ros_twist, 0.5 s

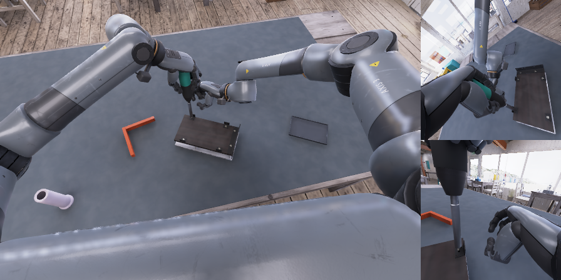R 610 -11 58, -5 58 -82, 87 42 24, 3, tips 17 32 108, 25 60 109, 6 44 75, -13 40 66. L 544 14 224, 1 -3 -100, -26 97 -3, 25, tips 18 -27 124, 25 -67 124, 6 -69 124, -14 -61 121. Base. Camera 114 -8 691, 45 -6 -89, -12 -99 0

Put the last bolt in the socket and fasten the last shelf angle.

right_twist: {linear: {x: 0.000, y: 0.000, z: 0.000}, angular: {x: 0.00, y: 0.00, z: 0.00}}
right_gripper: {position: 0.003}
right_thumb: {thumb_x: 0.000, thumb_y: 0.000, thumb_z: 0.000}
right_index: {index_x: 0.000, index_y: 0.000, index_z: 0.000}
right_middle: {middle_x: 0.000, middle_y: 0.000, middle_z: 0.000}
right_ring: {ring_x: 0.000, ring_y: 0.000, ring_z: 0.000}
left_twist: {linear: {x: 0.002, y: 0.001, z: -0.009}, angular: {x: 0.00, y: 0.00, z: 0.00}}
left_gripper: {position: 0.010}
left_thumb: {thumb_x: 0.000, thumb_y: 0.000, thumb_z: 0.000}
left_index: {index_x: 0.000, index_y: 0.000, index_z: 0.000}
left_middle: {middle_x: 0.000, middle_y: 0.000, middle_z: 0.000}
left_ring: {ring_x: 0.000, ring_y: 0.000, ring_z: 0.000}
cmd_vel: {linear: {x: 0.000, y: 0.000}, angular: {z: 0.000}}
